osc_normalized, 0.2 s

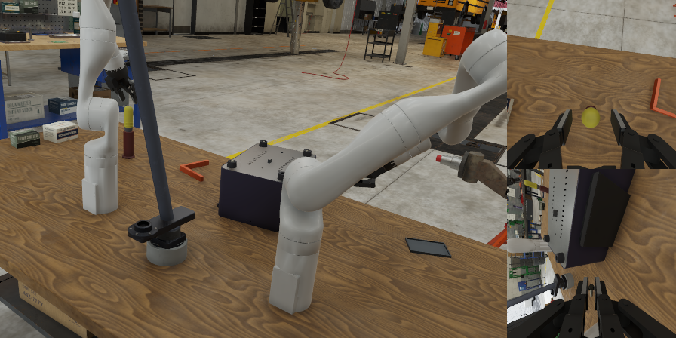R 403 -269 183, -30 72 -63, 35 -53 -77, 8. L 406 618 239, 49 7 -87, 16 -99 0, 57. Camera -730 -706 627, 79 51 -35, 57 -82 10

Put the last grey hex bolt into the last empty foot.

[-0.042, 0.082, 0.029, 0.120, -0.131, 0.136, 1.00, 0.000, 0.000, 0.000, 0.000, 0.000, 0.000, -0.32]
